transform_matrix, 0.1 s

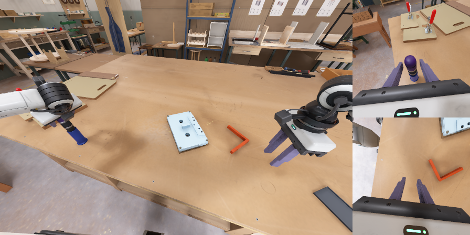R 406 -301 139, 0 0 -100, 100 0 0, 40. L 460 565 164, 25 68 -69, 94 -34 0, 58. Base. Camera 152 11 526, 72 9 -68, 13 -99 0
right matrix: -0.004 1.000 -0.002 0.406 1.000 0.004 0.001 -0.301 0.001 -0.002 -1.000 0.139; gripper: 0.040
left matrix: 0.231 0.940 0.251 0.460 0.647 -0.341 0.682 0.565 0.727 0.005 -0.687 0.164; gripper: 0.058
base: 0.000 0.000 0.000

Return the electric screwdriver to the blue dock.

left matrix: 0.231 0.940 0.251 0.457 0.648 -0.341 0.682 0.558 0.726 0.005 -0.687 0.165
base: 0.000 0.000 0.001
